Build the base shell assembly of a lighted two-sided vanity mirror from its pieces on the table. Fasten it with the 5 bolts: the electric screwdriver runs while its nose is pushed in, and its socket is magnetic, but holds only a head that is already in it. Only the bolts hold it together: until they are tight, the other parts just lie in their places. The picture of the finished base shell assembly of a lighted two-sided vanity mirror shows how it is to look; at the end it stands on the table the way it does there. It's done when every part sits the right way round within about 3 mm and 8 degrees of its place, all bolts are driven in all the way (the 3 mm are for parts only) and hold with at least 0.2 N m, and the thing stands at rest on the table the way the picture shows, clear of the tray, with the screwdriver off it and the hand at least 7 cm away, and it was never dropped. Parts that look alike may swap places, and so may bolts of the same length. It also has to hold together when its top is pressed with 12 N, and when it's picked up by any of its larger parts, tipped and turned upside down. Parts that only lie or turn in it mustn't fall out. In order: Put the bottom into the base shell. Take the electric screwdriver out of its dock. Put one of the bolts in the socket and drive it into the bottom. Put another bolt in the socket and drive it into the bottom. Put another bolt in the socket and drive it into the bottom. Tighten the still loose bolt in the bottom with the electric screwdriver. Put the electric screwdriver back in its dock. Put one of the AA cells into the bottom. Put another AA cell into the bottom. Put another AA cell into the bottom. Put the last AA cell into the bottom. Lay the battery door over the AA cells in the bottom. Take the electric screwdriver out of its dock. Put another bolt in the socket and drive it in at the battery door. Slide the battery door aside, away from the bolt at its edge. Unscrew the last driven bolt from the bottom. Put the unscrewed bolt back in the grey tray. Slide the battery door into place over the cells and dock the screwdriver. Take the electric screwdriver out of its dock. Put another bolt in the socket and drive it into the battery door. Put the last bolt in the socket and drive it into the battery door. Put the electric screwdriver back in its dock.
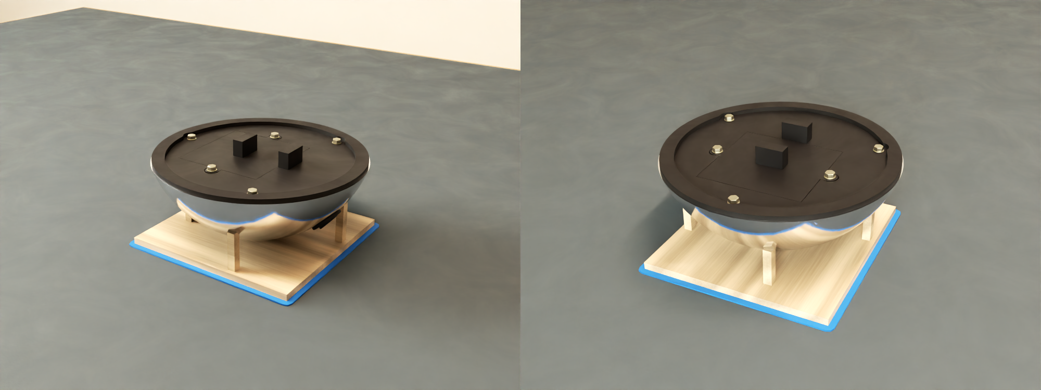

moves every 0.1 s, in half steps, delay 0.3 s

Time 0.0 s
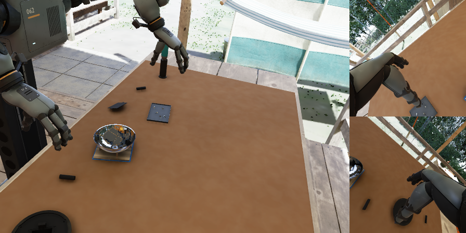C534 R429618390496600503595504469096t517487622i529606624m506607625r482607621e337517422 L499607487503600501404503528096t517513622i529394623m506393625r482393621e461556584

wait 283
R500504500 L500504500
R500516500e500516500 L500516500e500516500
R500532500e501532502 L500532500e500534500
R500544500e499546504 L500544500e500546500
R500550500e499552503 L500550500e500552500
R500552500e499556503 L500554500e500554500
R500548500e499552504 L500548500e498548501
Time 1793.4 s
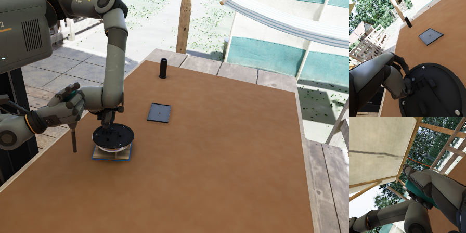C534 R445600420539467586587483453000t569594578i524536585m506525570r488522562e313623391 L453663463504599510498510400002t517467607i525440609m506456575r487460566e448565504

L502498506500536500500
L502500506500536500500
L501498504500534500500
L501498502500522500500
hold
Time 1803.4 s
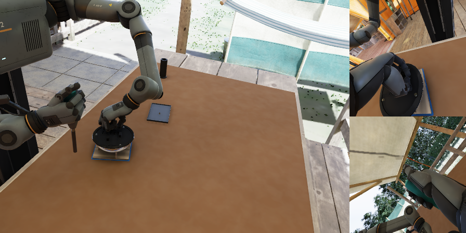C534 R445600420539467586587483454000t569594578i524536585m506525570r488522562e313623391 L455666465490599500591509541000t517462608i524447609m506456566r487458559e460576539

L501500502498464501500
L501500502500464500500
L500500500500464500500
L501500502500464500500
L501500502500464500500
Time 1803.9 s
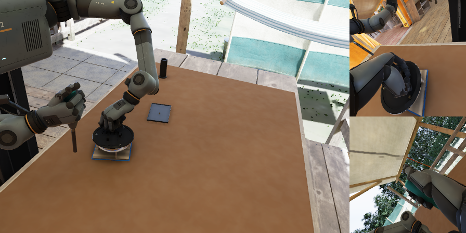C534 R445600420539467586587483454000t569594578i524536585m506525570r488522562e313623391 L454666465491599496574510567000t517462608i524447609m506456566r487458559e460575547

L501500502500464500500
L499500503497464499500
L499500503497464499500
L499500503500464500500
L501500502500464500500
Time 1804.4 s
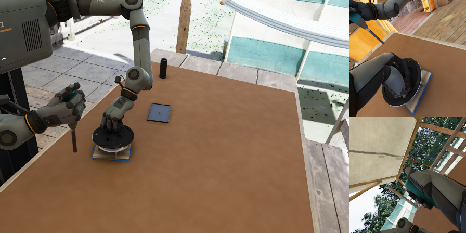C534 R445600420539467586587483454000t569594578i524536585m506525570r488522562e313623391 L454666465492600494547509588000t517462608i524447609m506456566r487458559e460573555

L501500502500464500500
L499500503500464500500
L499502503500462500500
L498502501500464500500
L498502501500468500500
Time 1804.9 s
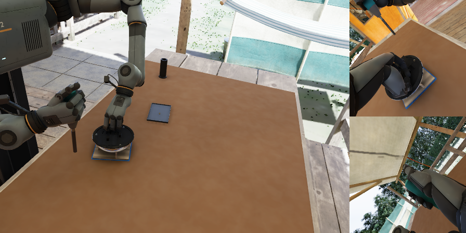C534 R445600420539467586587483453000t569594578i524536585m506525570r488522562e313623391 L453666465495599491514509599000t517462608i524447609m506456566r487458559e458569559

L498502501500480500500
hold
hold
hold
hold
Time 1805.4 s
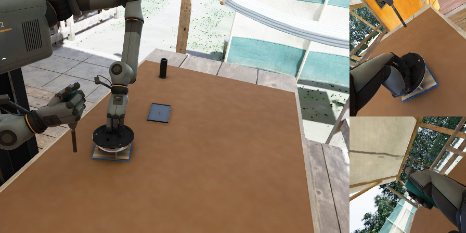C534 R445600420539467586587483453000t569594578i524536585m506525570r488522562e313623391 L453666464498599490487510599000t517462608i524447609m506456566r487458559e458563558

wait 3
Lt501498500i500503498
Lt500499500i500501500
Lt500501500i500499500
Lt500502500i500498500
Lt500503500i500497500
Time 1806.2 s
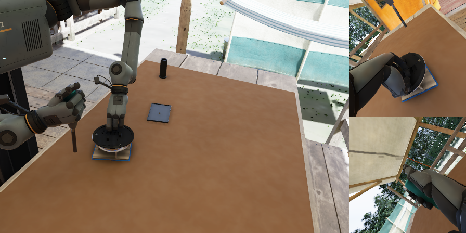C534 R445600420539467586587483453000t569594578i524536585m506525570r488522562e313623391 L453666464498599490487510599000t517462608i524447609m506456566r487458559e458563558

L500500500t500503500i500497500
Lt501505500i501493501m500500502r500501502
Lt501503500i501493501m500500505r500501504
Li500496500m500500506r500501505
Lm500500505r500501505
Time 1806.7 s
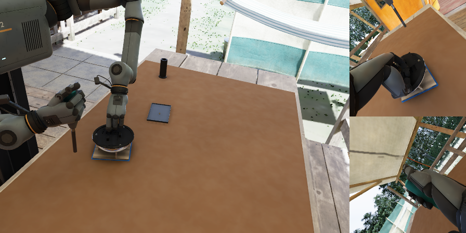C534 R445600420540467586587483453000t569594578i524536585m506525570r488522562e313623391 L452666464497599490488510599000t516465608i525445609m506456566r487458559e458563558

Lm500500504
Lr500500502
Lr500500501
L501496502r500500501
L501492502
L500488500
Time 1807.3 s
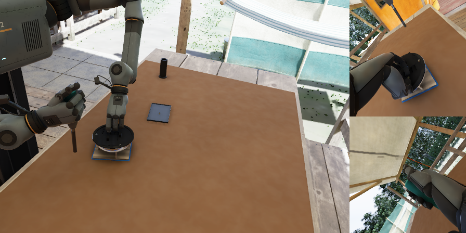C534 R445600420540467586587483453000t569594578i524536585m506525570r488522562e313623391 L452666464498599490488510599003t517468608i525440609m506456574r487460566e458563558

L497488499500504500500
L497492499500518500500
L499496498500530500500
L500500500500536500500
L500500500500536500500
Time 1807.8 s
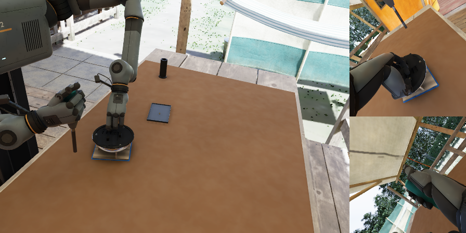C534 R445600420539467586587483453000t569594578i524536585m506525570r488522562e313623391 L452664464497599490491510599003t517468608i525440609m506456575r487460567e457562559

L500500500500536500500
L497498499500538500500
L497498499500538500500
L499500498500536500500
L499500498500536500500
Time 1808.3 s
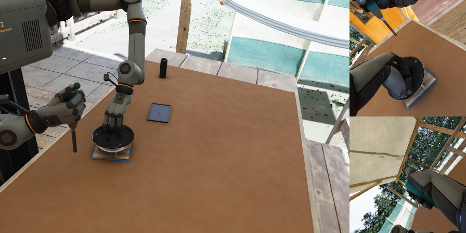C534 R445600420540467586587483453000t569594578i524536585m506525570r488522562e313623391 L453664465495600492524509597003t517468608i525440609m506456575r487460567e458568559

L497500499500536500500
L497498499500536500500
L498500501500536500500
L498500501500536500500
L500500500500536500500
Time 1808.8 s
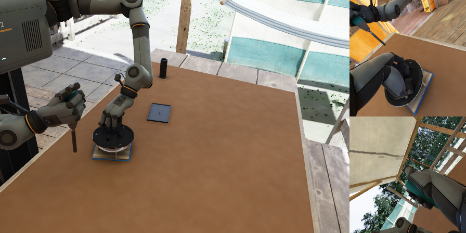C534 R445600420540467586587483453000t569594578i524536585m506525570r488522562e313623391 L454664465492600494553509584003t517468608i525440609m506456575r487460567e459572555

L499500498501536502500
L497498499503536501500
L498498501502536499500
L496498501499538498500
L496500499500536500500
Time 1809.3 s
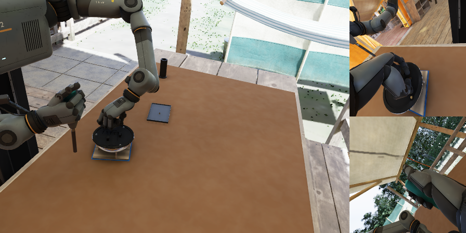C534 R445600420540467586587483453000t569594578i524536585m506525570r488522562e313623391 L454664465490599496578510561003t517468608i525440609m506456575r487460567e460574547

L497500499500536500500
L498500501500536500500
L498498501500536500500
L498498501502536499500
L498500501502536499500
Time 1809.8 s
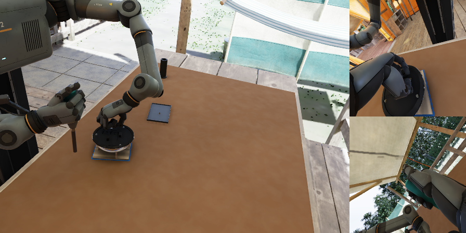C534 R445600420540467586587483453000t569594578i524536585m506525570r488522562e313623391 L455664465490599500595510531003t517468608i525440609m506456575r487460567e460576537

L498500501500536500500
L498500501500538500500
L498500501500536500500
L498500501501536497500
L498500501501536497500
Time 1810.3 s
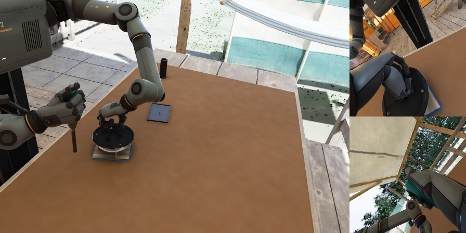C534 R445600420540467586587483453000t569594578i524536585m506525570r488522562e313623391 L455664464490599504599510494003t517468608i525440609m506456575r487460567e459578526

L496500501500536500500
L497500503500536500500e489492468
Re501498497 L499498503500538500500
L498500501500538500500e487494471
L496502501502536499500
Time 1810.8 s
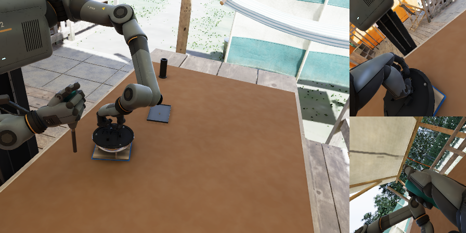C534 R445600420539467586587483453000t569594578i524536585m506525570r488522562e313623391 L456664464492599506593510464003t517468608i525440609m506456575r487460567e457578519

L498496501502536499500
L496500501500536500500
L496498501499536498500
L494498502499536498500
L494498502500536500500
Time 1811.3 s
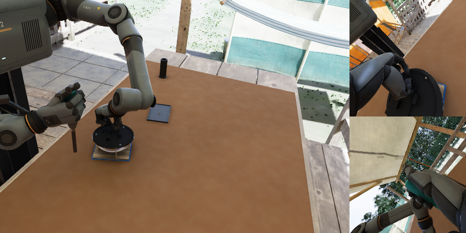C534 R445600420539467586587483453000t569594578i524536585m506525570r488522562e313623391 L455664463495599509574510434003t517468608i525440609m506456575r487460567e454576512

L495498504500536500500
L495498504500536500500
L497498503500536500500
L496500506502536499500
L496498506500536500500
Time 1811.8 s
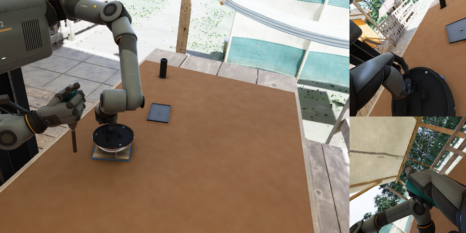C534 R445600420539467586587483453000t569594578i524536585m506525570r488522562e313623391 L454664462498599510548510413003t517468608i525440609m506456575r487460567e451573508

L496498506500536500500
L498498505500536500500
L498498505500538500500
L498498505500536500500
L500498506500536500500e492474494
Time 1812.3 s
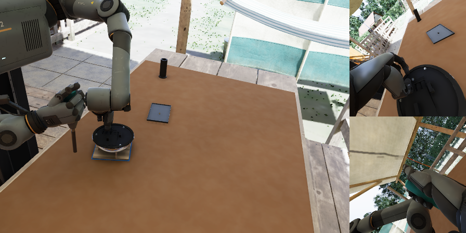C534 R445600420539467586587483453000t569594578i524536585m506525570r488522562e313623391 L453663463502599510515510402003t517468608i525440609m506456575r487460567e450569506

L500498506500536500500
L500498506499536498500
L502500506499536498500
L502500506500536500500
L502498506500532500500
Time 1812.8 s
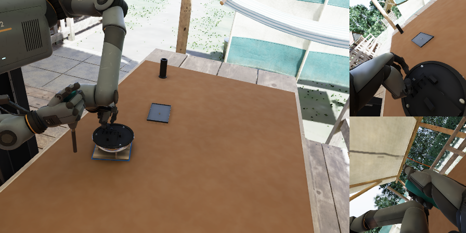C534 R445600420539467586587483453000t569594578i524536585m506525570r488522562e313623391 L452663463505599509477510403003t517468608i525440609m506456575r487460567e448561504

L501498504500518500500
hold
hold
L500500500500500500500
hold
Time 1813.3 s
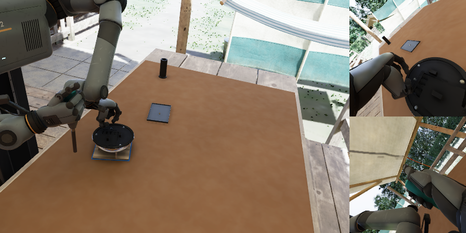C534 R445600420539467586587483453000t569594578i524536585m506525570r488522562e313623391 L452663464507599507453510412003t517468608i525440609m506456575r487460567e447558505

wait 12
L501500497
L506504492
L506506487
L506508487
L503508490500502500500
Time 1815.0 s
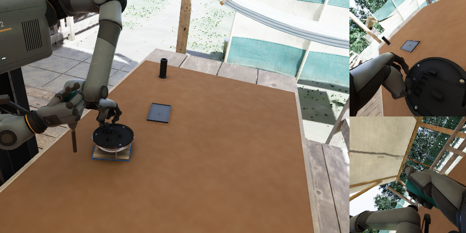C534 R445600420539467586587483453000t569594578i524536585m506525570r488522562e313623391 L453663464507599507453510412003t517468608i525440609m506456575r487460567e447558505

L501506497
hold
L501504502
hold
hold
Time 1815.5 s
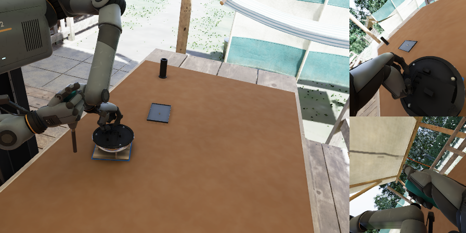C534 R445600420540467586587483453000t569594578i524536585m506525570r488522562e313623391 L454665461507599507453510413003t517468608i525440609m506456575r487460567e447561503

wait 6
L498502501
L498504501
hold
hold
hold
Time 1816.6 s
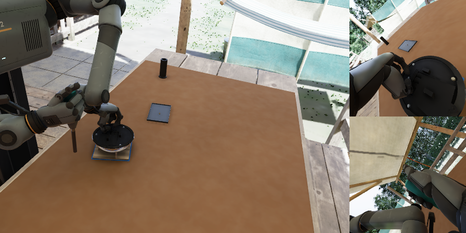C534 R445600420539467586587483453000t569594578i524536585m506525570r488522562e313623391 L454666461507599507453510412003t517468608i525440609m506456575r487460567e447561503

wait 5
Lt500495500i500505500
hold
Li500505500
Lt500497500i500505500
Lt500502500i500505500
Lt500501499i500501499
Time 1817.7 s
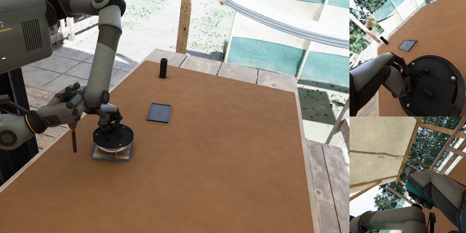C534 R445600420539467586587483453000t569594578i524536585m506525570r488522562e313623391 L454666461507599507453510413000t517464608i525444609m506456575r487460567e447561503

Lt501498498i500502498m500500499r500500499
Lt501496498m500500497r500500497
Li500503498
Lm500500497r500500497
Lm500500497r500500497
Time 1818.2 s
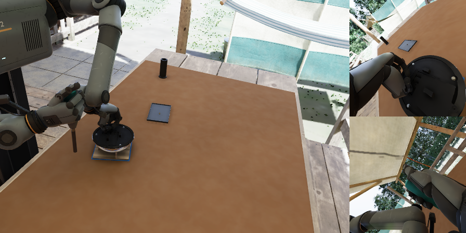C534 R445600420539467586587483453000t569594578i524536585m506525570r488522562e313623391 L454666461507599507453510412000t517463607i525446609m506456574r487460566e447561503

Lm500500497r500500497
Lm500500497
Lm500500497r500499498
hold
hold
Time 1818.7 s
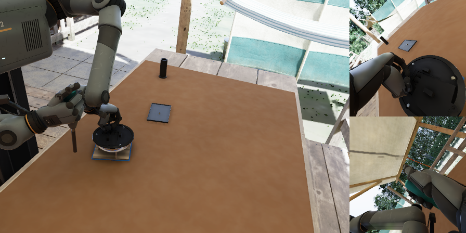C534 R445600420539467586587483453000t569594578i524536585m506525570r488522562e313623391 L454666461507599507453510412000t517463607i525446609m506456569r487460561e447561503

Lr500499499
L500498500500486500500
L497498499500472500500
L499498498500464500500
L499498498500464500500
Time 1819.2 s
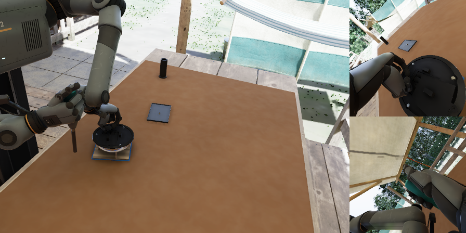C534 R445600420539467586587483453000t569594578i524536585m506525570r488522562e313623391 L454666461507599507454510412000t517463607i525446609m506456567r487458559e447561503

L497498499500464500500
L497498499500462500500i500504498
L500498500500462500500
L500498500500464500500
L498498501499464498500
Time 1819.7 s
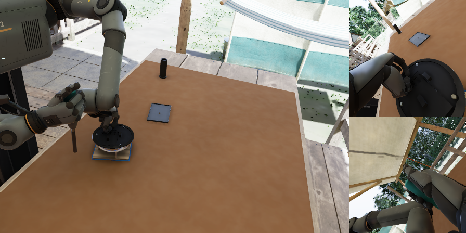C534 R445600420540467586587483453000t569594578i524536585m506525570r488522562e313623391 L455666461504599509485510402000t517462607i525447609m506456567r487458559e448566503

L497498499500464500500
L499498498500464500500
L499498498500464500500
L499498498500464500500
L500498500500464500500
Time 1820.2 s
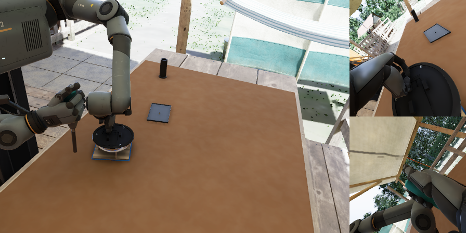C534 R445600420540467586587483453000t569594578i524536585m506525570r488522562e313623391 L455666462501599511520510402000t517463607i524447609m506456567r487458559e449572504

L500498500500464500500
L500498500500464500500
L500498500500464500500
L500498500499462498500
L500498500499464498500
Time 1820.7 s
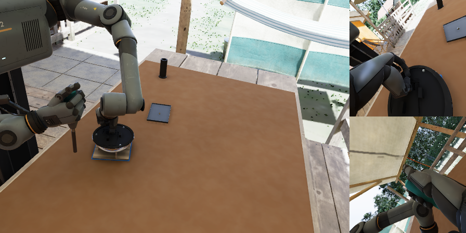C534 R445600420540467586587483453000t569594578i524536585m506525570r488522562e313623391 L455666462498599511552510415000t517463607i524447609m506456567r487458559e451576507

L500498500498464501500e509502518
Re501502497 L500498500498464501500
L500498500500464500500e510504522
L502498499500464500500t501497500
L502498499500464500500
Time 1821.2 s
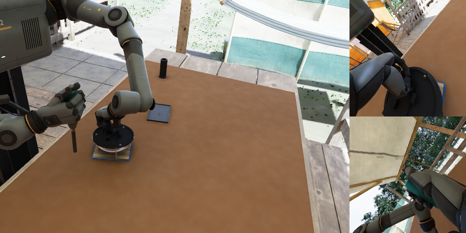C534 R445599419540467586587483453000t569594578i524536585m506525570r488522562e313622391 L456666463495599509578510438000t517463607i524447609m506456567r487458559e454578512

L500498500498464501500
L500498500498464501500i500504497
L501500502500464500500
L501500502500462500500
L501500502500464500500
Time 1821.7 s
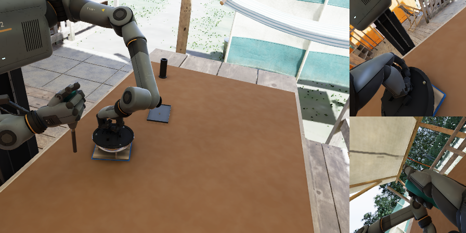C534 R445600420539467586587483453000t569594578i524536585m506525570r488522562e313623391 L455666464492599506594510468000t517462607i524447609m506456567r487458559e456580519

L501500502500464500500
L501500502500464500500
L501500502498464501500
L501500502498462501500
L500500500500462500500e506492534
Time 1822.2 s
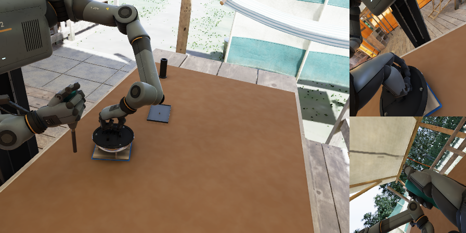C534 R445600420539467586587483453000t569594578i524536585m506525570r488522562e313623391 L455666464491600504600509502000t517462607i524447609m506456567r487458559e459580528

L500500500500464500500
L501500502498464501500
L501500502498464501500
L500500500500464500500
L500500500500464500500
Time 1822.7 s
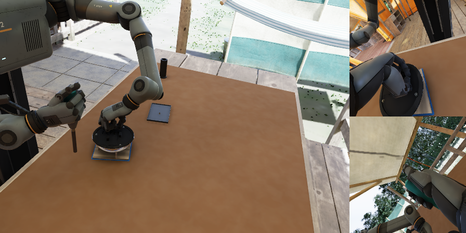C534 R445600420539467586587483453000t569594578i524536585m506525570r488522562e313623391 L455666465490600500593509536000t517462607i524447609m506456567r487458559e460578537

L500500500500464500500
L500500500498464501500
L500500500498464501500
L500500500500464500500
L500500500500464500500
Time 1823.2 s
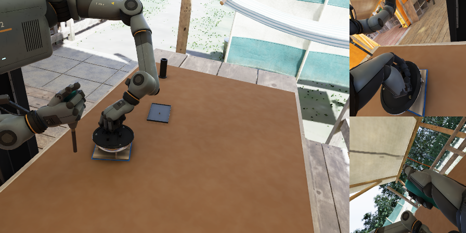C534 R445600420539467586587483454000t569594578i524536585m506525570r488522562e313623391 L454666465491600497576509565000t517462607i524447609m506456567r487458559e460577547

L501500502500464500500
L501500502500464500500
L500500500500464500500
L501500502498464501500
L501500502498462501500
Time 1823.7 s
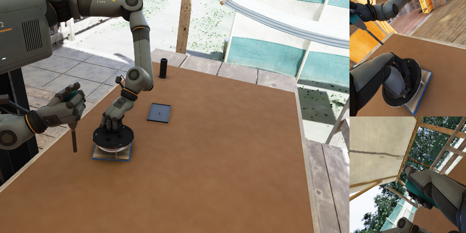C534 R445600420539467586587483454000t569594578i524536585m506525570r488522562e313623391 L454666465492600494549509587000t517462607i524447609m506456567r487458559e459575555

L501500502500462500500
L499500503500464500500
L499500503500464500500
L499500503500464500500
L499500503500466500500
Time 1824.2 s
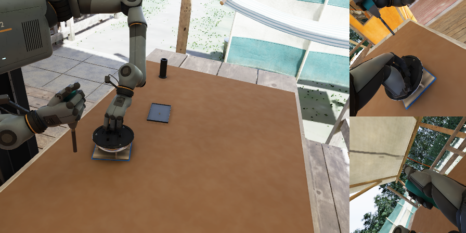C534 R445600420539467586587483453000t569594578i524536585m506525570r488522562e313623391 L453666465495599491516510598000t517462607i524447609m506456567r487458559e458571560

L501500502502476499500
L500500500
L500500500499498498500
hold
hold
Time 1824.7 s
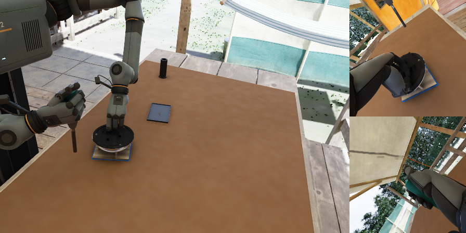C534 R444600420539467586587483453000t569594578i524536585m506525570r488522562e313623391 L453666464497600491488509599000t517462607i524447609m506456567r487458559e458562557

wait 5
Lt500499500i500502499
Lt500501500i500499500
hold
Lt500502500i500498500
L498500501t500503500i500497500
